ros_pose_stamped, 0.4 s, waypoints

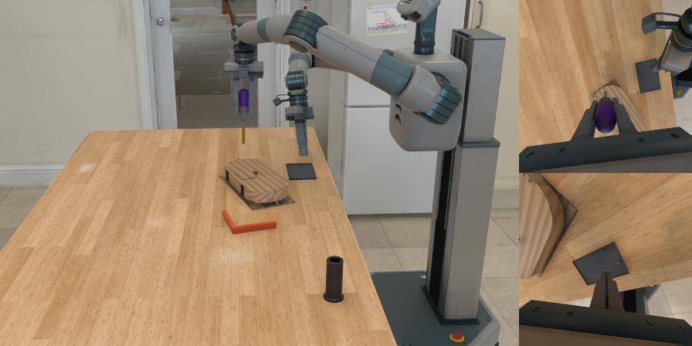R 417 -150 822, -8 33 -94, -58 -78 -23, 2. L 630 -105 997, 3 -4 -100, -100 8 -3, 34. Base. Camera 646 1947 1562, -3 -93 -36, -100 4 -1
right_pose: {position: {x: 0.4173, y: -0.1501, z: 0.8220}, orientation: {x: -0.939, y: 0.296, z: 0.089, w: 0.150}}
right_gripper: {position: 0.0020}
left_pose: {position: {x: 0.6298, y: -0.1046, z: 0.9968}, orientation: {x: 0.677, y: -0.736, z: 0.022, w: 0.002}}
left_gripper: {position: 0.0344}
base: {forward: 0.0000, left: 0.0000, turn_left: 0.000}

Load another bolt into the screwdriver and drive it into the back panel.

right_pose: {position: {x: 0.4276, y: -0.1444, z: 0.8341}, orientation: {x: -0.960, y: -0.145, z: 0.023, w: 0.239}}
right_gripper: {position: 0.0031}
left_pose: {position: {x: 0.5408, y: -0.0696, z: 1.0123}, orientation: {x: 0.533, y: -0.837, z: 0.117, w: 0.031}}
left_gripper: {position: 0.0284}
base: {forward: -0.0002, left: -0.0001, turn_left: 0.000}
